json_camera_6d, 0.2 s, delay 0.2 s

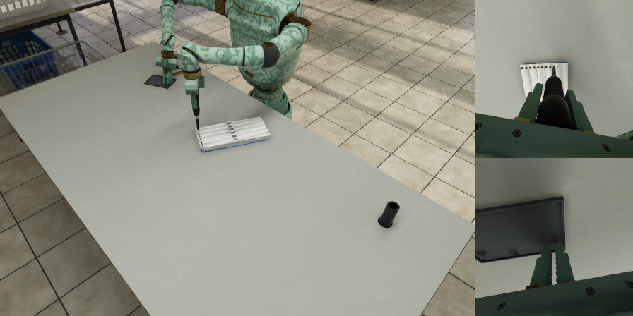R -378 -409 1770, -12 95 29, 96 18 -20, 8. L -171 -225 1347, 1 72 69, 1 -69 72, 34. Base. Camera 965, -1 -72 -70
{"right": {"position": [-0.378, -0.409, 1.770], "rotation": [0.239, -0.256, 0.937, 0.964, 0.178, -0.198], "gripper": 0.008}, "left": {"position": [-0.171, -0.225, 1.347], "rotation": [-1.000, -0.001, 0.013, 0.010, -0.691, 0.723], "gripper": 0.034}, "base": [0.000, 0.000, 0.000]}

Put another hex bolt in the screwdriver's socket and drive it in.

{"right": {"position": [-0.378, -0.409, 1.770], "rotation": [0.239, -0.256, 0.937, 0.964, 0.178, -0.197], "gripper": 0.009}, "left": {"position": [-0.171, -0.234, 1.339], "rotation": [-1.000, 0.000, 0.012, 0.009, -0.690, 0.723], "gripper": 0.024}, "base": [0.000, 0.000, 0.000]}
